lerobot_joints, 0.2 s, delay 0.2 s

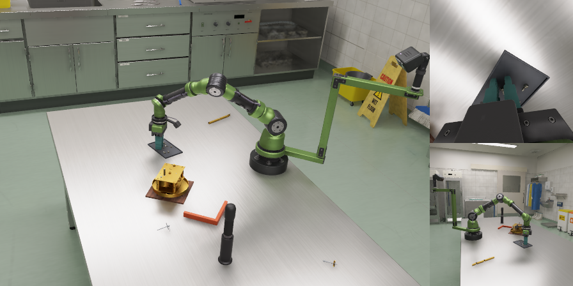R joints 57 53 -35 82 16 66 -41, 96 -495 15, 0 0 -100, -98 -21 0, 14. Camera 1715 333 1079, -82 -28 -50, -36 93 7
{"j1.pos": 56.7, "j2.pos": 52.7, "j3.pos": -35.4, "j4.pos": 81.7, "j5.pos": 15.8, "j6.pos": 66.2, "j7.pos": -40.6, "grip.pos": 15}

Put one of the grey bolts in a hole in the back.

{"j1.pos": 56.7, "j2.pos": 52.8, "j3.pos": -35.4, "j4.pos": 81.7, "j5.pos": 15.8, "j6.pos": 66.2, "j7.pos": -40.6, "grip.pos": 11}
